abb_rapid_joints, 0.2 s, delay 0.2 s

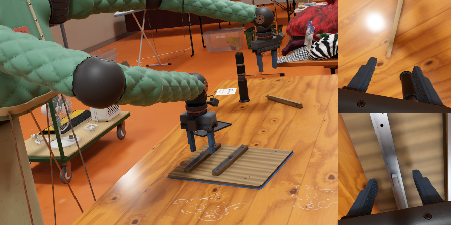R joints 75 14 -105 100 -109 74 10, 623 139 43, 0 0 -100, 98 -17 0, 60. L joints 71 77 -87 81 88 -74 -36, 715 763 150, 0 0 -100, -66 -75 0, 60. Torso joints 765. Camera 1191 -1274 635, -41 87 -29, 91 38 -15
T_ROB_R: MoveAbsJ [74.7,14.5,-105.4,100.0,-109.0,74.1,10.3], vmax, fine, tool0;
T_ROB_R: g_MoveTo 59.9;
T_ROB_L: MoveAbsJ [71.1,76.5,-86.7,81.0,87.8,-73.7,-36.5], vmax, fine, tool0;
T_ROB_L: g_MoveTo 59.9;
Set_torso [765.1];

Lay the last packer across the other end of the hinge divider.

T_ROB_R: MoveAbsJ [78.1,12.1,-102.6,100.7,-104.9,77.4,11.5], vmax, fine, tool0;
T_ROB_L: MoveAbsJ [71.0,76.5,-86.7,80.9,87.9,-73.6,-36.5], vmax, fine, tool0;
Set_torso [766.2];
